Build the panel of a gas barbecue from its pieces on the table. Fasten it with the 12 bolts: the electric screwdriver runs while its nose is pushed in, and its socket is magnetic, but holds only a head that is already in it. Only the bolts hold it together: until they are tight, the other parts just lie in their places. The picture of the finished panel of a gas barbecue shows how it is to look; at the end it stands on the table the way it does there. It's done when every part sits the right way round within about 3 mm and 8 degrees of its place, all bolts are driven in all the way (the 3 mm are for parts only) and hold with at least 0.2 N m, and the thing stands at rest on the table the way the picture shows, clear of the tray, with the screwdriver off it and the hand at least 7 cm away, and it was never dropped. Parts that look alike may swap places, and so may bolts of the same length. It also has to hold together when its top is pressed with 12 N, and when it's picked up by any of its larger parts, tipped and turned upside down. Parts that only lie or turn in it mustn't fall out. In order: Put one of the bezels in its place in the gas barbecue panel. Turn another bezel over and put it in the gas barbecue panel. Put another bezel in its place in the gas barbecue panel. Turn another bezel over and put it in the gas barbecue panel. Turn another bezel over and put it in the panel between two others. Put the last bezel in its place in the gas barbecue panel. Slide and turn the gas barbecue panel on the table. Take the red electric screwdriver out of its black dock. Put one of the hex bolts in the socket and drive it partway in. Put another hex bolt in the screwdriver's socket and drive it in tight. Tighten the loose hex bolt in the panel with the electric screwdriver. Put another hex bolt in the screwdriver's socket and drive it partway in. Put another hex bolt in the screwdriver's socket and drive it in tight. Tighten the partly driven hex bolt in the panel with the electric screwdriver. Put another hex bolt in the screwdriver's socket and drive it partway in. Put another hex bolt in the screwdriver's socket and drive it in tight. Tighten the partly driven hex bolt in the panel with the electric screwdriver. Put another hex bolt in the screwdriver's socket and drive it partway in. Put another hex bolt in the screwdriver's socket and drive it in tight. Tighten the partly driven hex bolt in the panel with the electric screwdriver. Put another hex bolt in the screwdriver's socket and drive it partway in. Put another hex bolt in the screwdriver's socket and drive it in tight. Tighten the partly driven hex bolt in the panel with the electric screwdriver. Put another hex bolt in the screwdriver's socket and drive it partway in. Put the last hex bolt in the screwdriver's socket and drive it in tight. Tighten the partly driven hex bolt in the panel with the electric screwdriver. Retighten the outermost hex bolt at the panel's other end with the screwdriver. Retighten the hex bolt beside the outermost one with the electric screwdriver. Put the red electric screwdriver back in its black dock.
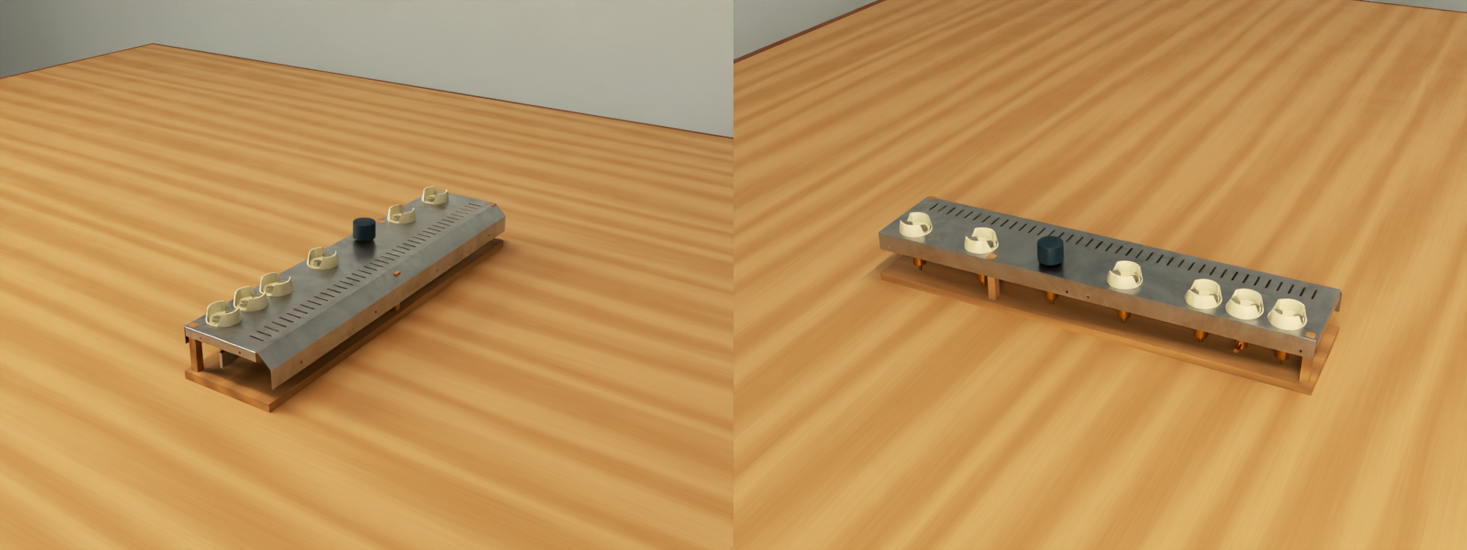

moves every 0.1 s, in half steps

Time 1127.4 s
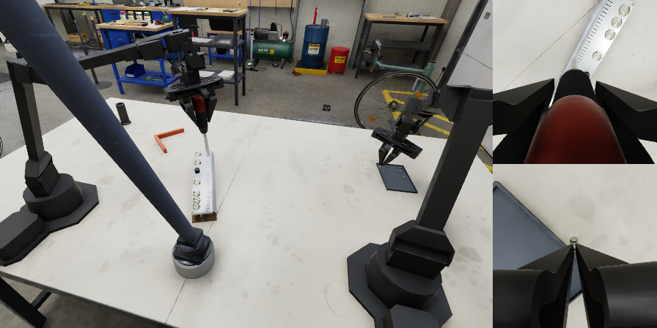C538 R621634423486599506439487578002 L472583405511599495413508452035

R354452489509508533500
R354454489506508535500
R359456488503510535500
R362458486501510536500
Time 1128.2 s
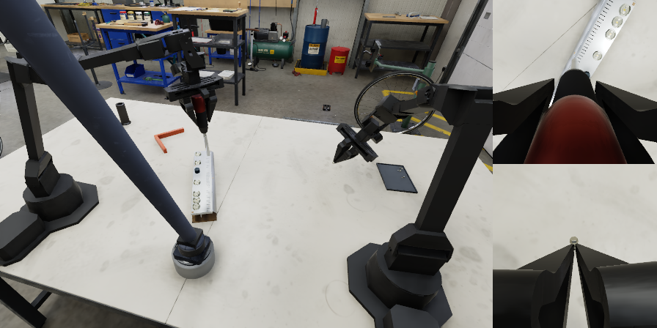C538 R574627419450586508457467584002 L472583405511599495413508452035

R357458482493510535500
R358458481490510534500
R358466481487510534500
R360474483483508534500
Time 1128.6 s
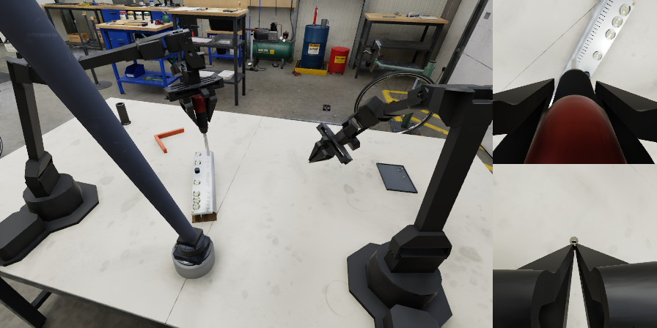C538 R552624415435576504468467589002 L472583405511599495413508452035

R360476483480508534500
R360480483477508534500
R359472488479510532500
R358464494481510531500
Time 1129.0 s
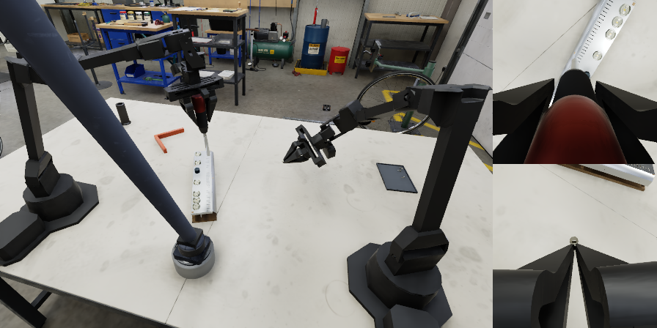C538 R533622412424565499476473593002 L472583405511599495413508452035

R356460498478508531500
R356460498478508531500
R356464495475506530500
R359464493474506529500
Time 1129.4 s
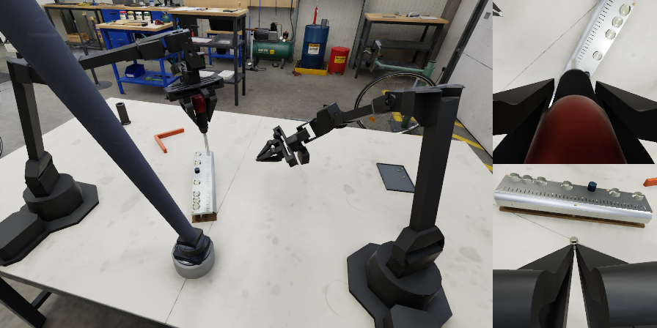C538 R511618411415552495484483597002 L472583405511599495413508452035

R363466490474506526500
R371468489478506524500
R384474490482504520500
R398480492487504517500
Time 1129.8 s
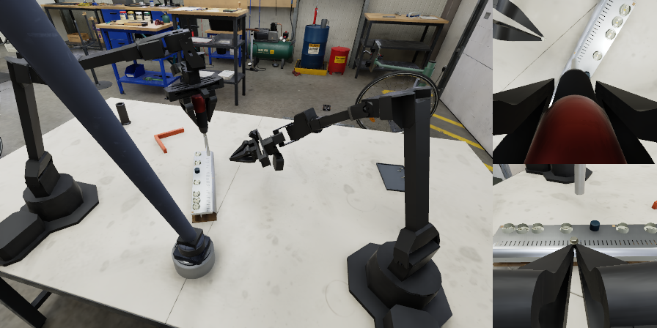C538 R490615408409540490488497599002 L472583405511599495413508452035

R418486495491502511500
R436490500496502508500
R452490502
R466490505
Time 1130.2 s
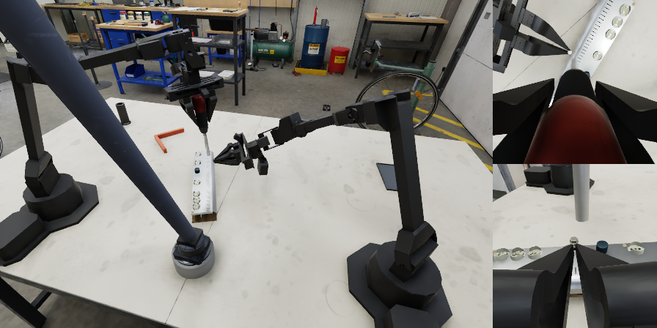C538 R478616406407535488488502599002 L472583405511599495413508452035

R477488506
hold
hold
R492482506
hold
